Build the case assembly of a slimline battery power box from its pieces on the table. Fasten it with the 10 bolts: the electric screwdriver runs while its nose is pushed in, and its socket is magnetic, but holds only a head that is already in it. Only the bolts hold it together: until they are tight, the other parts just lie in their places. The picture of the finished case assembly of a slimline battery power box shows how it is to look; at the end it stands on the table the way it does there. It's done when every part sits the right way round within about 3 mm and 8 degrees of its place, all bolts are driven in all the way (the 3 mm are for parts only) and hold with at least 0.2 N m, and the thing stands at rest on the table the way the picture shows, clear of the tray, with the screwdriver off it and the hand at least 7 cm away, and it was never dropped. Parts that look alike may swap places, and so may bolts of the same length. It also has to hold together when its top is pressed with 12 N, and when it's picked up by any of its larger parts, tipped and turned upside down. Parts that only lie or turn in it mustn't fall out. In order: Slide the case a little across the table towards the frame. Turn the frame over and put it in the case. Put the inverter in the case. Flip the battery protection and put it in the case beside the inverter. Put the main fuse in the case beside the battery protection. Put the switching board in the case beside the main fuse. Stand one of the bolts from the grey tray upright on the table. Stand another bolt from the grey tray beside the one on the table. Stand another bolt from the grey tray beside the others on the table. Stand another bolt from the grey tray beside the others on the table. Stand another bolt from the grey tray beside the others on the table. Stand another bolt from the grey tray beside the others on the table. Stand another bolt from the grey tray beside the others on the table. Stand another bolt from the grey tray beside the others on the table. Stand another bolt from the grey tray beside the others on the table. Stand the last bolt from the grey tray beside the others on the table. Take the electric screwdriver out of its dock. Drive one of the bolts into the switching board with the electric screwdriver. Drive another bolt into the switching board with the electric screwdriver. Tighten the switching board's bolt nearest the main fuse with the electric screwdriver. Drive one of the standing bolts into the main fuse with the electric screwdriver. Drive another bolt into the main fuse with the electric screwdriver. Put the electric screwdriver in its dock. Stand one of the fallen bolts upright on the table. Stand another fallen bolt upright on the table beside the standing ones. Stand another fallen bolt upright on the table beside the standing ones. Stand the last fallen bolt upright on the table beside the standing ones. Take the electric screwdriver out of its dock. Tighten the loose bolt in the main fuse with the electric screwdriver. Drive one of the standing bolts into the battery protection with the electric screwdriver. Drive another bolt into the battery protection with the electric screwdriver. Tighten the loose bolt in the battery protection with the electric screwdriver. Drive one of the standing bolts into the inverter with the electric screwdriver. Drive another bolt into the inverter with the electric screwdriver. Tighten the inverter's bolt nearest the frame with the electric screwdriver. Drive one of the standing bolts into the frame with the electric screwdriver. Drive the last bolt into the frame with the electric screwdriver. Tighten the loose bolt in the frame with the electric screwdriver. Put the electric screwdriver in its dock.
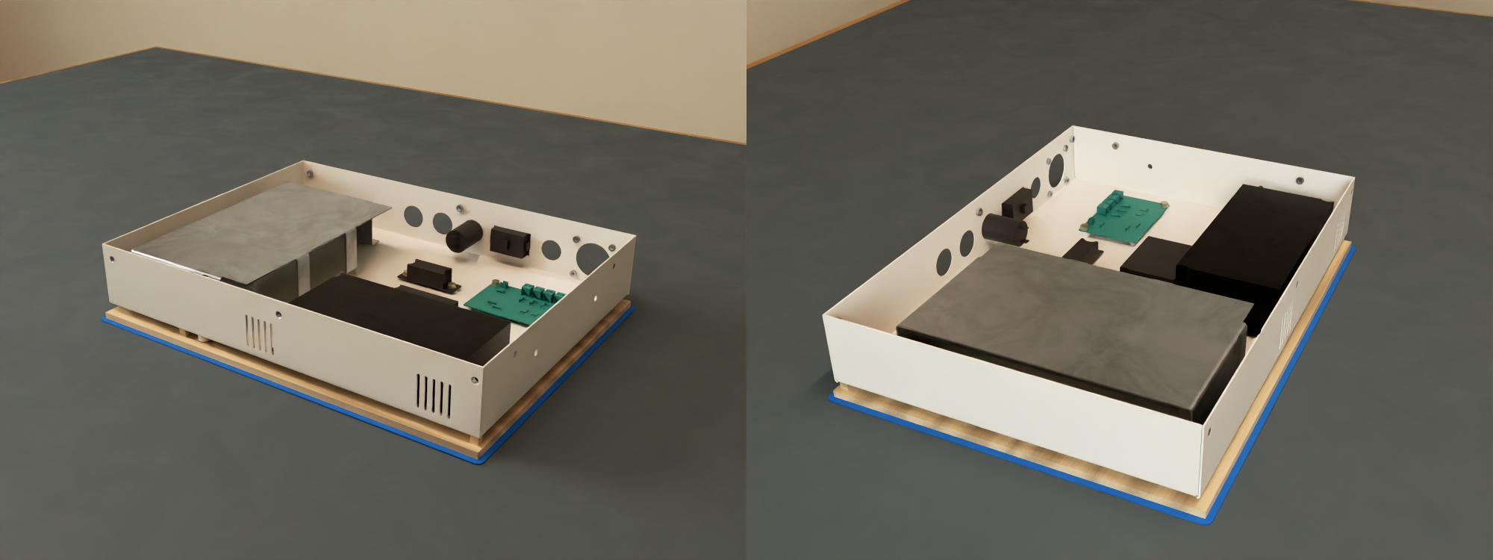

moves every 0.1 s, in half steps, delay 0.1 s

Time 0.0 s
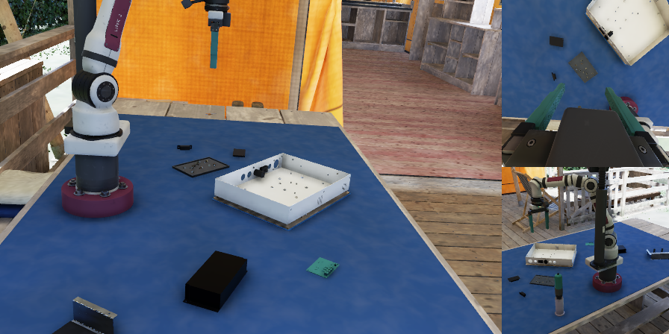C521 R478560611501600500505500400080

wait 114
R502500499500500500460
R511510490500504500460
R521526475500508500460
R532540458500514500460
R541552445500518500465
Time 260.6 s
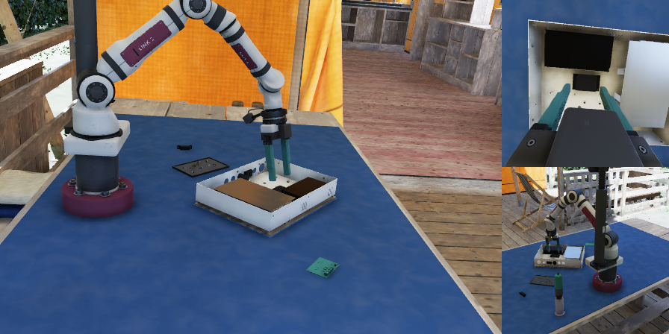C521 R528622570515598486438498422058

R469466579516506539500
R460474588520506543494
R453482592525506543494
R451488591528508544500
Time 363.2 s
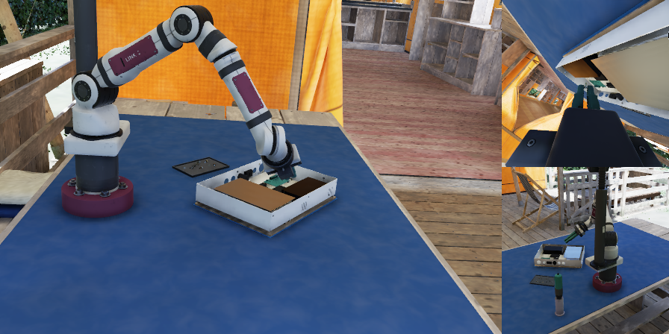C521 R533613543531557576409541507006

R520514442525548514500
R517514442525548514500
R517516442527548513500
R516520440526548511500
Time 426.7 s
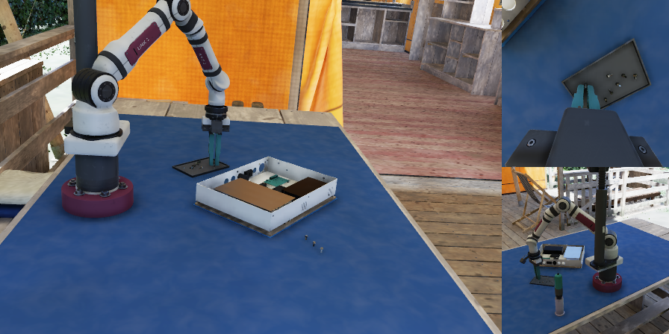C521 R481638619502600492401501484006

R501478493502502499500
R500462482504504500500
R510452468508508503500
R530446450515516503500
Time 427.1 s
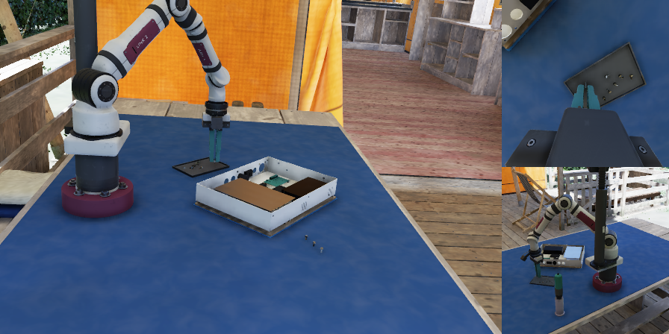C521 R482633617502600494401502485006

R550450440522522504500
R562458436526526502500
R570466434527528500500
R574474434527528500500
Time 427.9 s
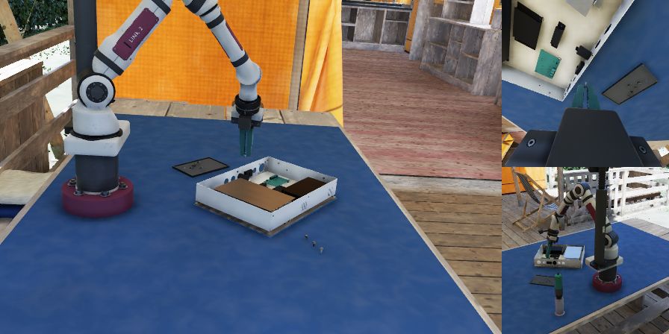C521 R507618591505595531402498521006

R566492418525528492500
R565494412524528490500
R563498409523526488500
R557500407523526488500
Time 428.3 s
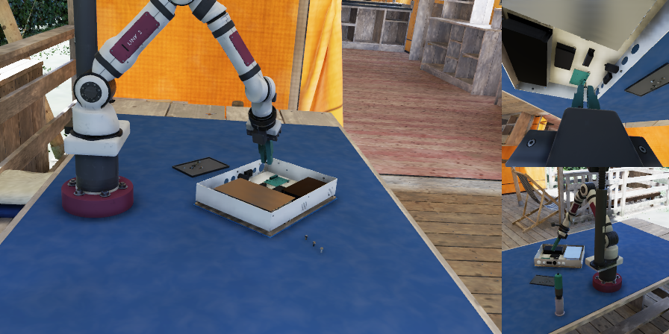C521 R521616573518586548408497540006

R553502407522526486500
R548504405519526485500
R544506403519526485500
R541508402519524485500
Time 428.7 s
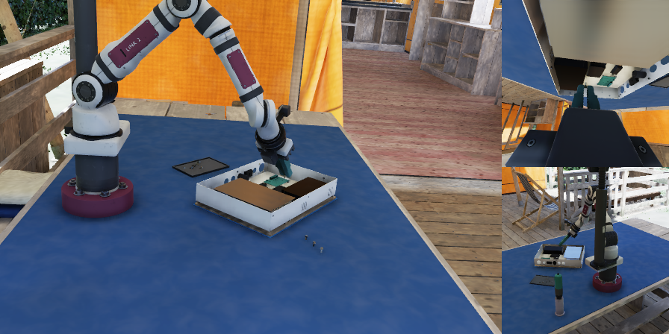C521 R533616553536574557417497556006

R541510402518524484500
R540512400518524482500
R537512397516524483500
R530514397514524484500
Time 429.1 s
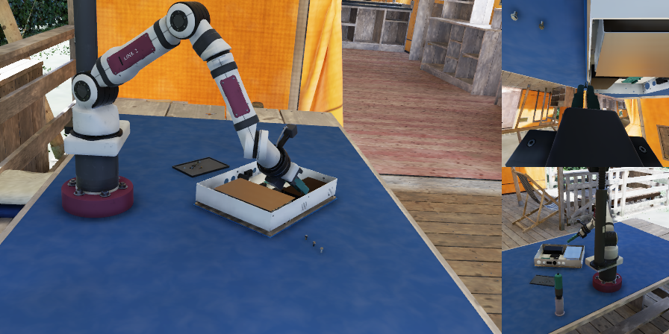C521 R542618532553560559428496569006

R525518397513524482500
R523524398513522482500
R523532402511520483500
R525542406510520486500
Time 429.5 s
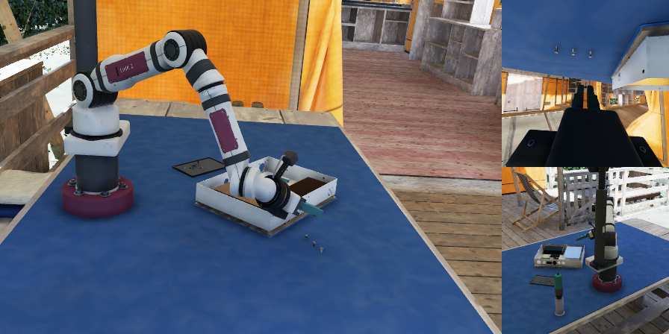C521 R548622510569546556439496579006

R525546419507516487500
R523548445503512492500
R517542468502508495500
R510530486
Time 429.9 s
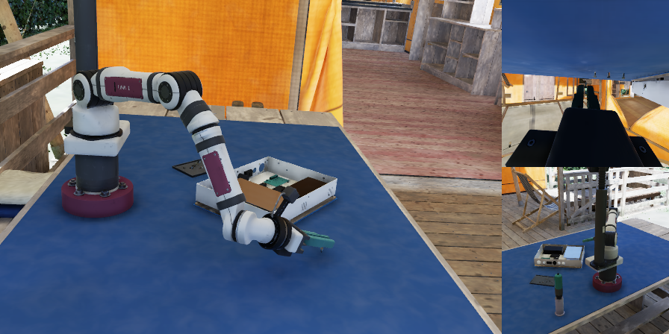C521 R553631493578537551447496585006

R504518495
hold
hold
hold
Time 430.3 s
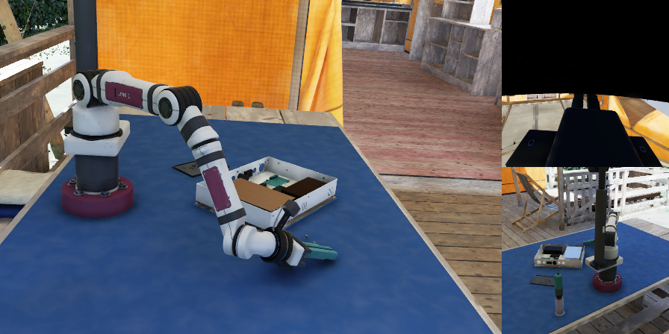C521 R554635491580535550449496586006

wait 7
R501504502501500502500
R501504502502500504500
hold
hold
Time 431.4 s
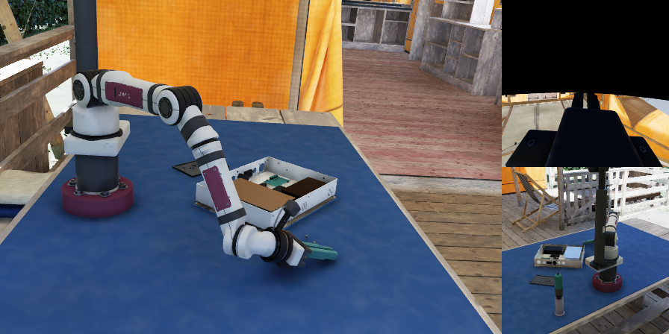C521 R554635491579535549449495586006

hold
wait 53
R499504503499500503505
hold
hold
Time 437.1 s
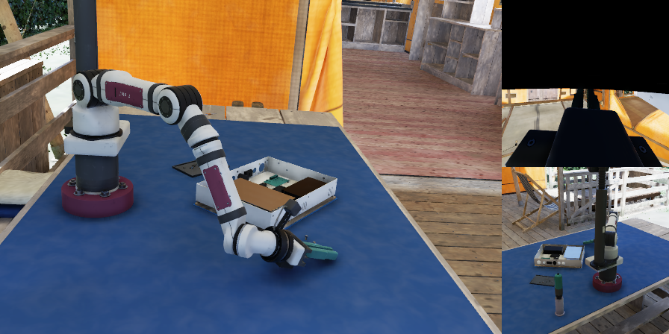C521 R554635491579536549449494586011

hold
R497500499
R494498497
R490494494
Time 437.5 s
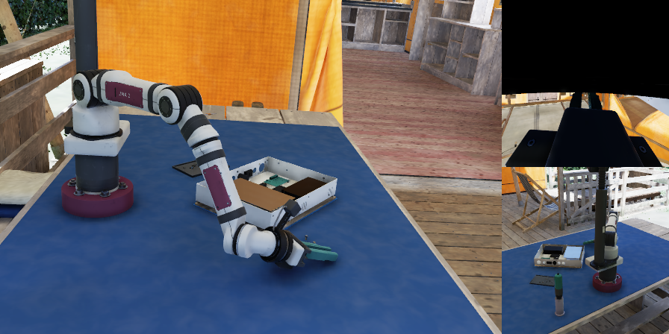C521 R554635491579536549449494586011

R486492491
R486486494499498498500
R488470506494492497500
R492454524485482497500
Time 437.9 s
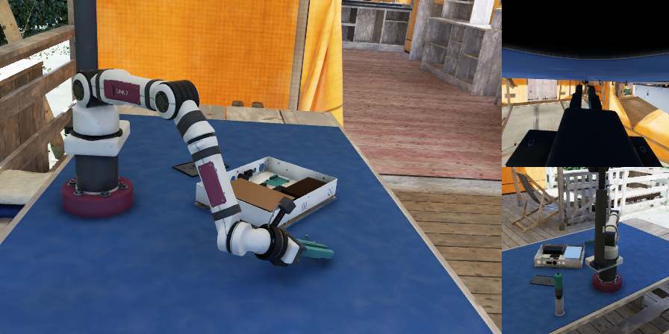C521 R551633490579536550448496585011

R497450547476470492500
R500454561469462489500
R501462567466458486500
R499468568466454486500
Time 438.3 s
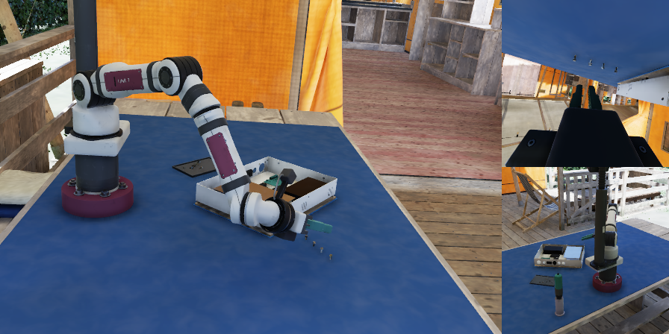C521 R550623500569542558431515571011

R498474566468454485500
R498478566468454483500
R494482566470454482500
R491484565472454481500
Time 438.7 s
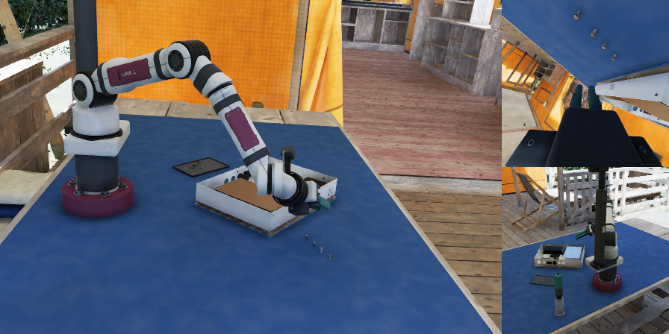C521 R549617516551552568415541533011

R489486565474454480500
R488488563474452480500
R487490561476452481500
R485490558478452480500
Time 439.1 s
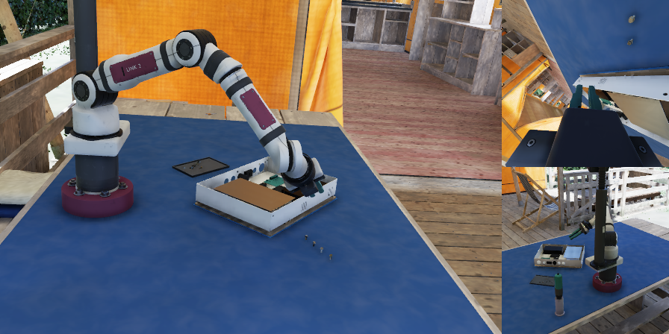C521 R546615529535559573418557493011

R485492558479452477500
R485494558480452479500
R482494557482452478500
R480492556483452477500
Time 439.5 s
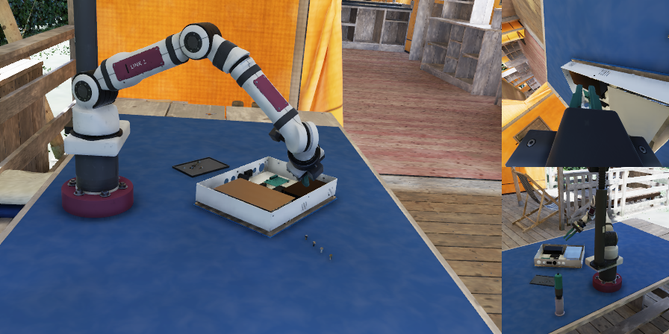C521 R543614540521566573435565460011

R478496552483452477500
R477498551486450478500
R477498551486450478500
R476496549488450477500
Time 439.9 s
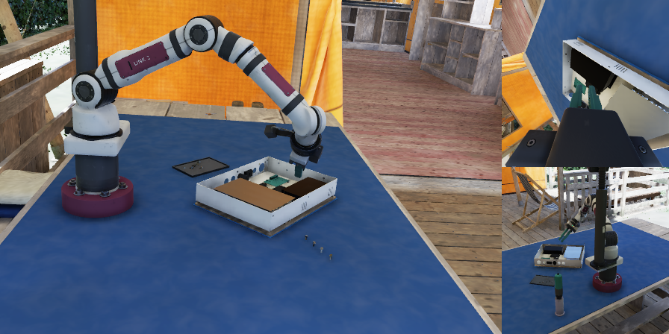C521 R538613553504572569472567431011

R473496548489450479500
R473496548491450478500
R475496547492450477500
R474496545493450479500
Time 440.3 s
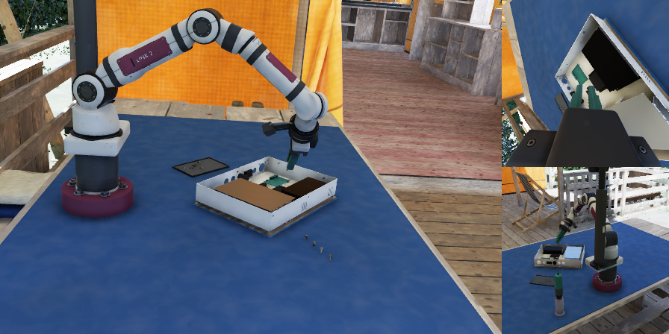C521 R533612562494577563508564423011

R471498544492448480500
R469500545493448479500
R469500543496448479500
R469500541496448479500
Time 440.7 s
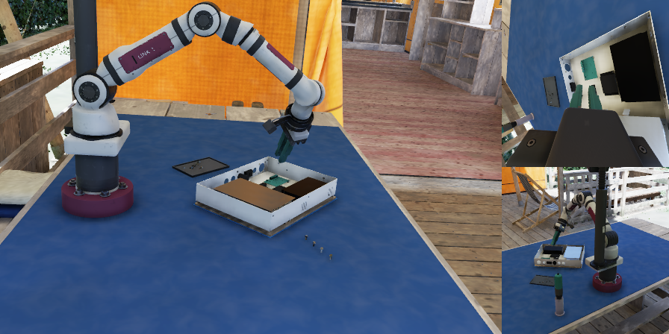C521 R527612571484582554547555431011

R468502539497448481500
R468502539497448481500
R468502537499448480500
R467502535500448482500
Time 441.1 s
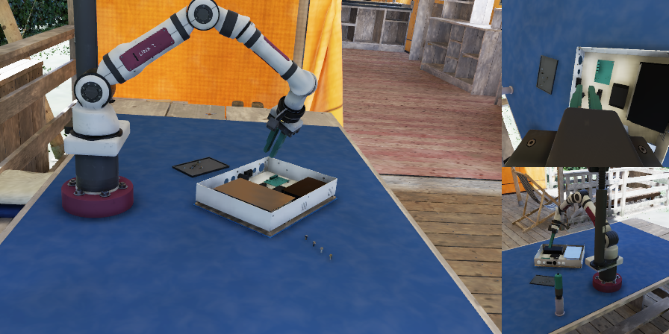C521 R521612580476587544578544455011

R468502535500446482500
R466504534501446484500
R465504532501448484500
R467504531501448484500
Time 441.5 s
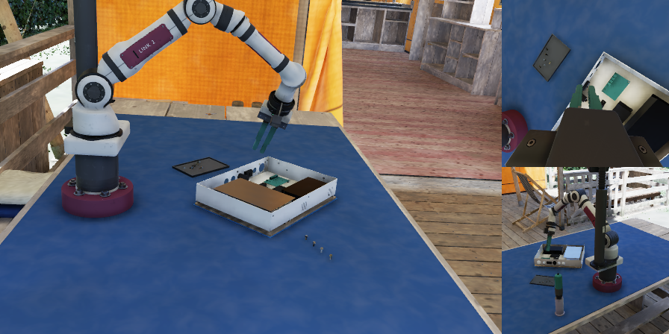C521 R514613588472590533594532492011

R466504529502446486500
R463504528502446486500
R463506528502446486500
R464508526502446487500
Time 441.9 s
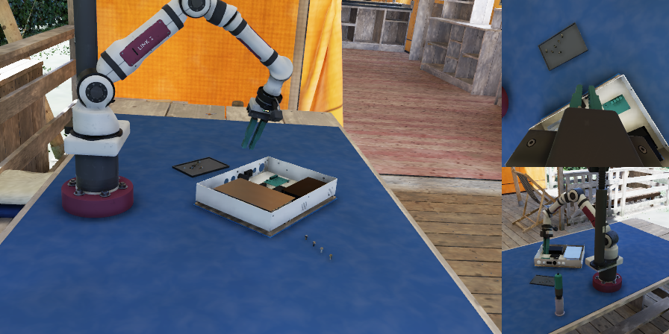C521 R506614594472593522593521531011

R463508524502446487500
R462508522502446487500
R462510522503446489500
R464510521503446489500
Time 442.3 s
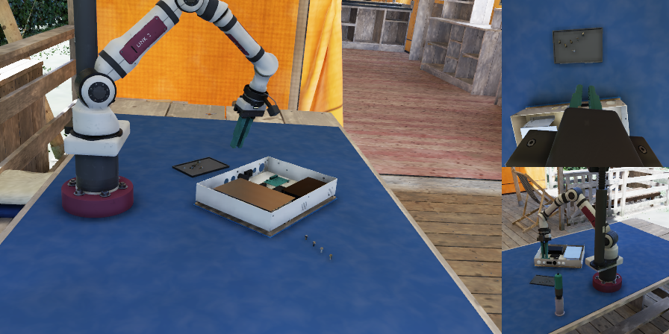C521 R498616600474596512573512567011

R464512521503444489500
R463512519502444490500
R464514517503446492500
R464516517504446491500
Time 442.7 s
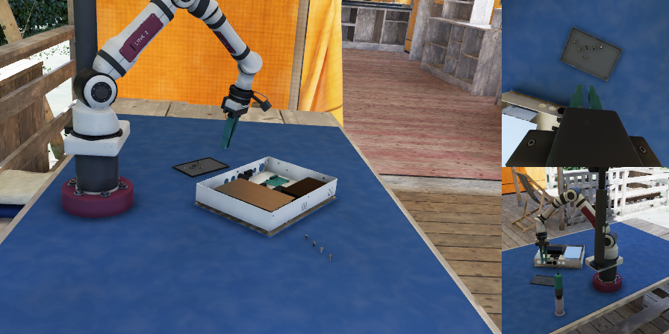C521 R490618605478598503539506592011

R464518517504446491500
R464522517503446492500
R462530513501444493500
R463538510502446495500
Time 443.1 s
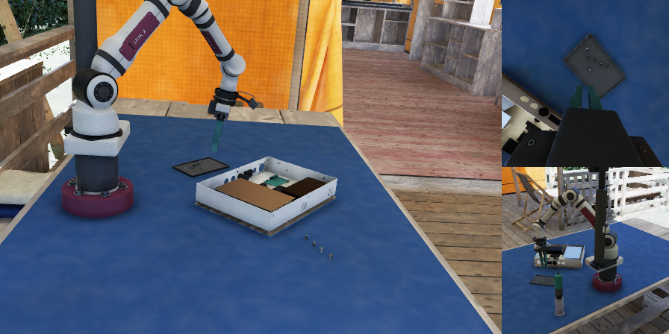C521 R480624609485599496492503600011

R467546510503454494500
R475546508504462495500
R486538503502478499500
R496528500500492500500
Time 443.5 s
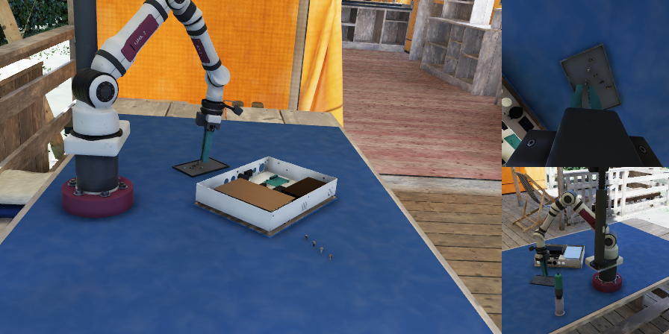C521 R475633610489599494466502594011

R497514499
hold
hold
hold
hold
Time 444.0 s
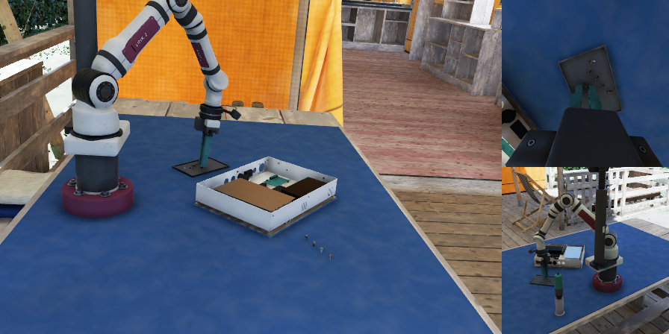C521 R474635610489599494464502593011

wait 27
R501504502
R501510502500502500500
R501514502
R501512502502502499500
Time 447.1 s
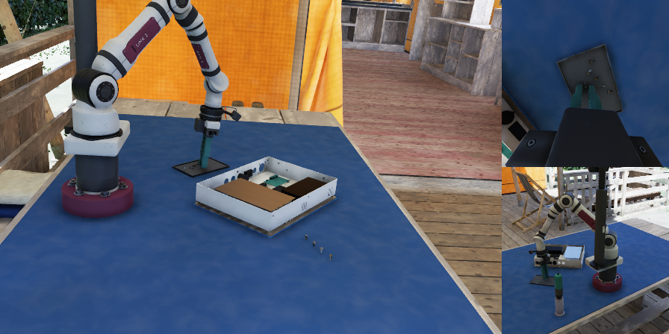C521 R474637611489599494465502594011

R500506500
R500502500
hold
R500502500498500501497
hold
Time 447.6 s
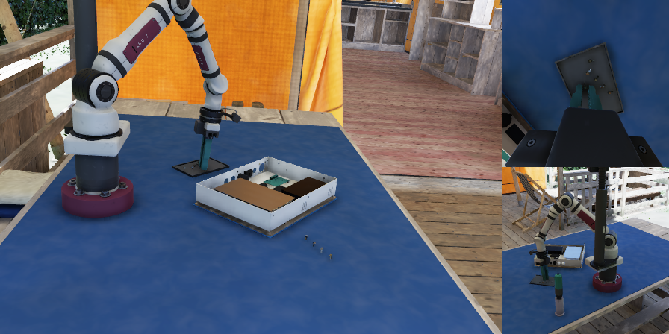C521 R474638611490599495466501594011

hold
R500502500500500500497
hold
hold
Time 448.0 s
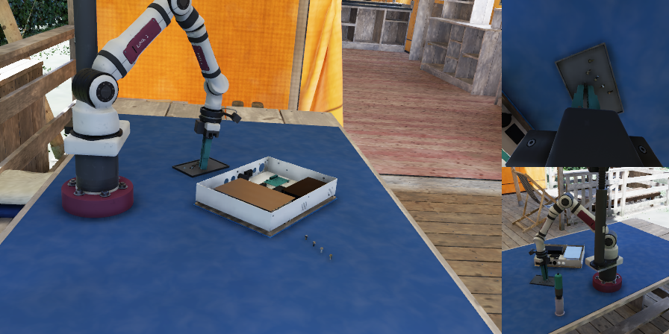C521 R474638611489599495466501594006

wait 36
R499500498
R499492498
R500480496500504500500
R501466488500514500500
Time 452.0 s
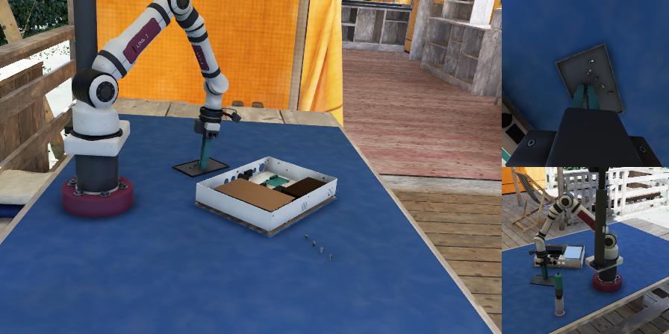C521 R474637611489599495466501594006

R503458480498526501500
R513460477497540504500
R518468475498550505500
R524476476499552507500
